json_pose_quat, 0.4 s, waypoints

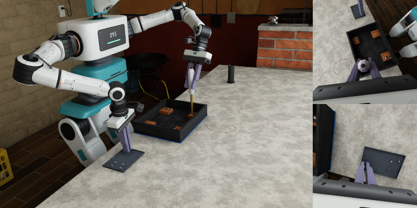R 388 -294 17, -1 13 -99, 8 -99 -13, 6. L 492 96 168, -9 -42 -90, -98 21 0, 28. Base. Camera 1050 -1151 637, -48 80 -38, 87 49 -5
{"right": {"position": [0.388, -0.294, 0.017], "rotation": [0.068, -0.997, -0.038, 0.003], "gripper": 0.006}, "left": {"position": [0.492, 0.096, 0.168], "rotation": [0.170, 0.613, -0.759, 0.138], "gripper": 0.028}, "base": [0.000, 0.000, 0.000]}

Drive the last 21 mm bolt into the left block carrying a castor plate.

{"right": {"position": [0.389, -0.295, 0.018], "rotation": [0.068, -0.997, -0.038, 0.004]}, "left": {"position": [0.491, 0.095, 0.163], "rotation": [0.172, 0.612, -0.759, 0.142], "gripper": 0.000}}
